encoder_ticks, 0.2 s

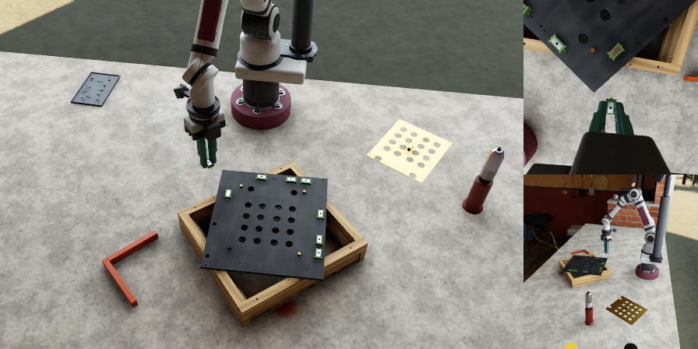R joints 12 22 120 -14 45 -67, 327 -74 114, -1 -1 -100, 70 -72 0, 12. Camera 1135 169 966, -67 -10 -73, -15 99 0
2183,2295,3413,1892,2559,1291,12

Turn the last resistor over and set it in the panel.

2088,2285,3414,1898,2566,1207,0
